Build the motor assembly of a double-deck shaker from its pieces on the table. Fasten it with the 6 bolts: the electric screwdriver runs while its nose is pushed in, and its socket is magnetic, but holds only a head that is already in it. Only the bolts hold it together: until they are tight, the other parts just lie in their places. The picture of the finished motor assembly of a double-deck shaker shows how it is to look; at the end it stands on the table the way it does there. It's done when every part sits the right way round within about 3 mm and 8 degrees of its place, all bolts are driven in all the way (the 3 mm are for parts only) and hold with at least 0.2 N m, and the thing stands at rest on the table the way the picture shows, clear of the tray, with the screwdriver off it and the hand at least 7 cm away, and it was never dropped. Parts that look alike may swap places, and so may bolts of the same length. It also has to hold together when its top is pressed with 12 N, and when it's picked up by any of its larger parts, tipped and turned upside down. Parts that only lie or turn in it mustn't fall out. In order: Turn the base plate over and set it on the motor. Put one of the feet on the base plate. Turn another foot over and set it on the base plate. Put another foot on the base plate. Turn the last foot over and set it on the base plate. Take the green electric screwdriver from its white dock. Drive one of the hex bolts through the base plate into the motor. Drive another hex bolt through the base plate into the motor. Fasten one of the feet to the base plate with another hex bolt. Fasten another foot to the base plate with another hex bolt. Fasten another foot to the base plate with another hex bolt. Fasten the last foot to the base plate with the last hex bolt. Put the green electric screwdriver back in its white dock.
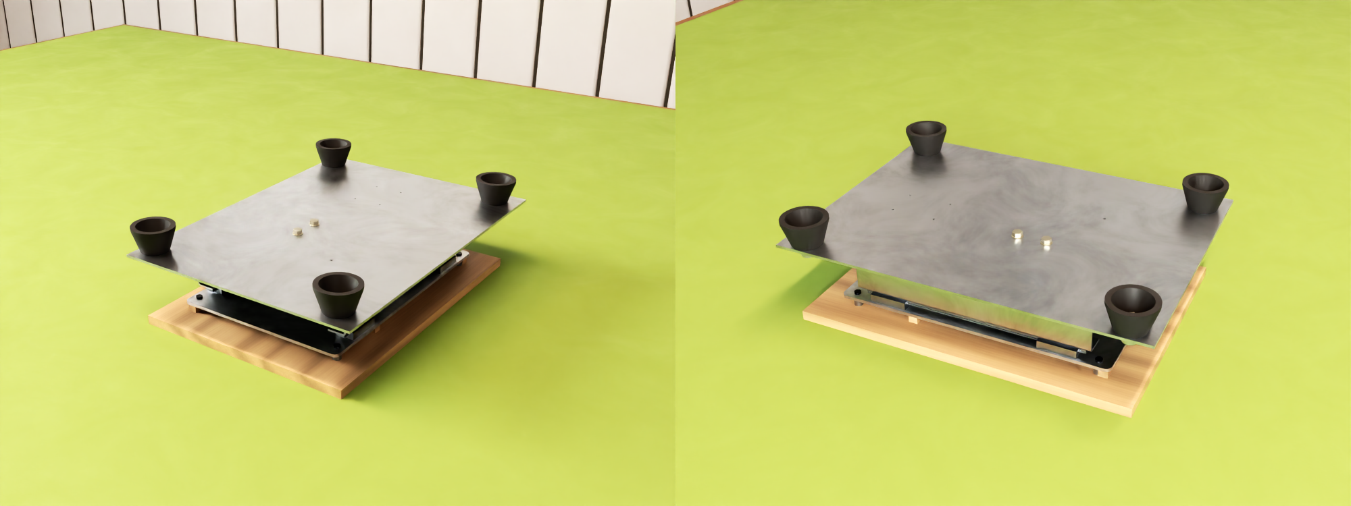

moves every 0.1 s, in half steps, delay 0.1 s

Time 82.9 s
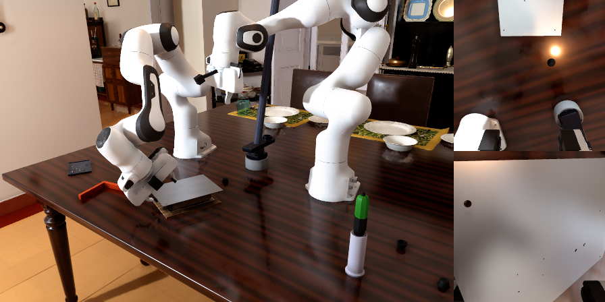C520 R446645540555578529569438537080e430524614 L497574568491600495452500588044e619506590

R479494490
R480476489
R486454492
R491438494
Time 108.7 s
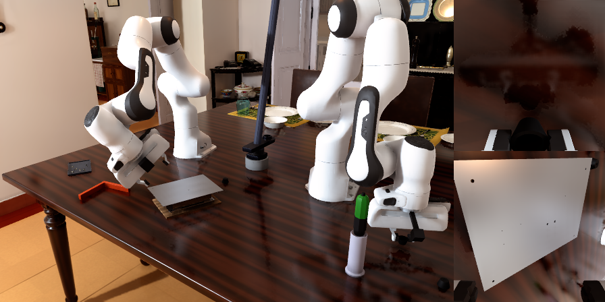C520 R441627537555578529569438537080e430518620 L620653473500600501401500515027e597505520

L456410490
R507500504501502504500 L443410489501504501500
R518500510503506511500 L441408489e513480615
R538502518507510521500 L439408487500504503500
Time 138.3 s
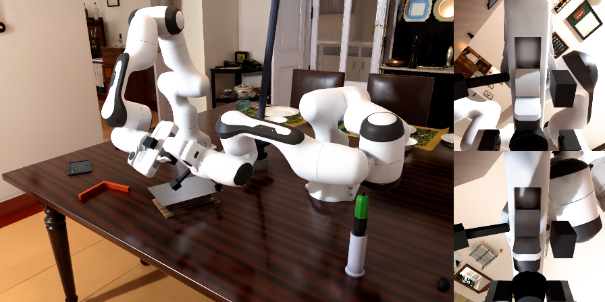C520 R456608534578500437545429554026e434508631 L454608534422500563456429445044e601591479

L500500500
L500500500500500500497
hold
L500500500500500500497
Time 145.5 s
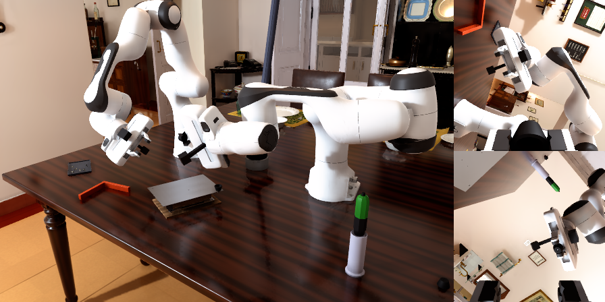C520 R425611559573524436560432543044e432502645 L467586510418518554470406485027e620565484

R417516575518502524500 L508452486445502510500
R417516578518502524500 L506466500443504509500
R421518582518502521500 L501478516442506504500
R425516586518502521500 L500488528443508500500
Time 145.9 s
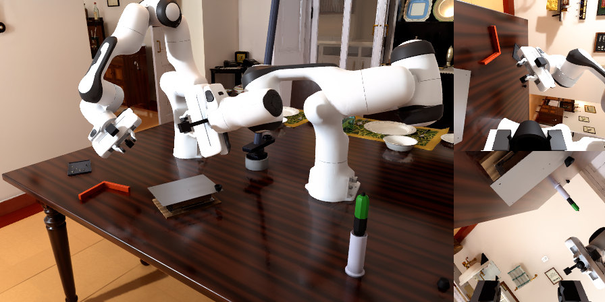C520 R408615575566543439571438533044e433500653 L469577508417533545477406526027e622548489

R428516589518502521500 L496492541445512499500
R430516591518502521500 L492500548445514496500
R431518592518502521500 L485508561446516492500
R435518594518500521500 L482512569446520489500
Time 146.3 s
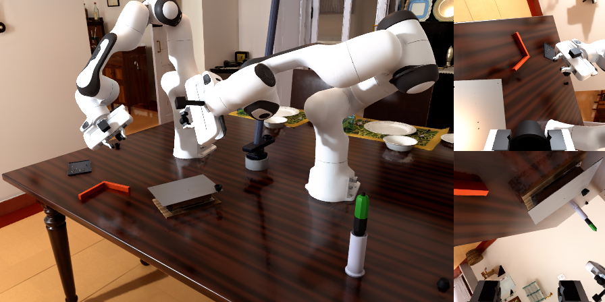C520 R393618594558560444580445524044e434498660 L467576516422552535479426564027e617529498

R439518595520500520500 L479518575449522486500
R441518596520500520500 L479524578450524482500
R444520599520500520500 L482532581453526479500
R448520601518500521500 L485538581455528477500e435448577
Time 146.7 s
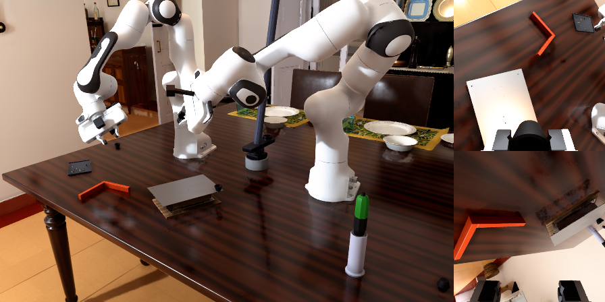C520 R380622614548574452587455517044e434497665 L463580532434571524486457589027e604510514

R451520603518500521500 L488546583459530473500
R454520606518500518500 L493554583462530470500
R458522608520500517500 L502566581466532469500
R459524606520500520500 L510576575472532469500
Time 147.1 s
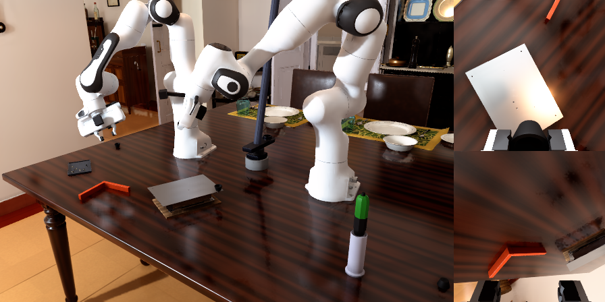C520 R370626636537585462593465512044e434497669 L461591550454588512501487599027e590501530

R461524608520498520500 L519584566479530470500
R468522598518498516500 L523580554484524473500
R478516574514500511500 L521564538491518480500e458498554
R485514555511500511500 L518548527494512486500
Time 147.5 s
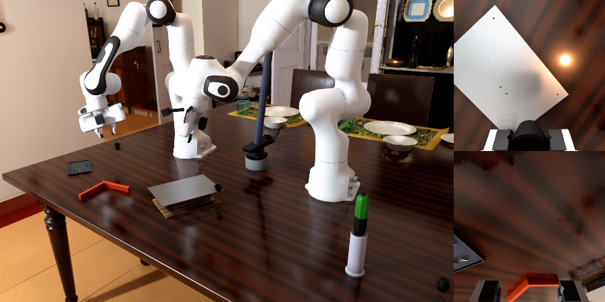C520 R363631657526593473596475509044e433497672 L465607563476597506520499598027e576498545

R487512550510498510500 L516540521497510489500e479498578
R487512552510498507500 L516540524494510489500
R485516572514498511500 L521560530493514484500
R483524593517498517500 L530588541491520477500
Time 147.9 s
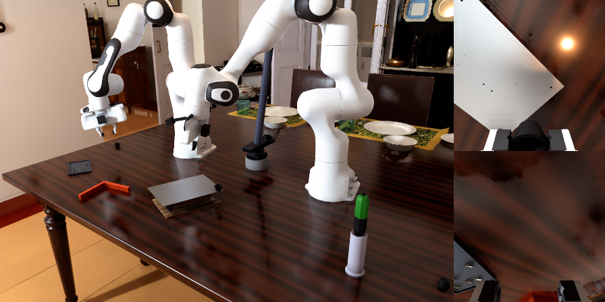C520 R361633669520596479598481509044e431498673 L468616568485599504529500596027e571498562

R486528605518498518500 L530598538491518477500
R489528608518496518500 L523588528494514483500
R492526605517496517500 L511568514497508492500
R495526593517498514500 L503546506
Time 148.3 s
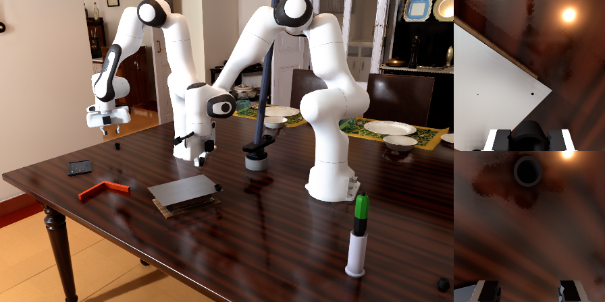C520 R358638690508599492599493510044e427499674 L474636575500600500540500591027e561506586

R493520572514498511500 L500522500
R494514548510498510500 L499506499
R497506525
hold
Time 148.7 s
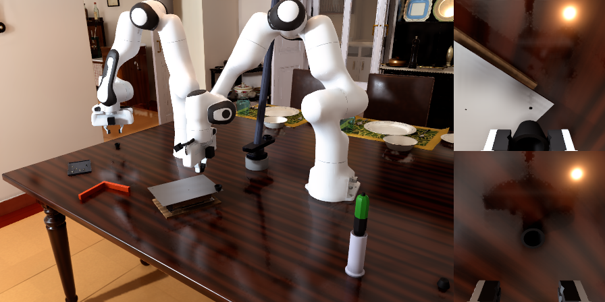C520 R357642704500600500599500511044e420501674 L474640575500600500541500591027e557509589

R499500501
hold
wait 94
R500512500 L500508503
R503526500 L500516503
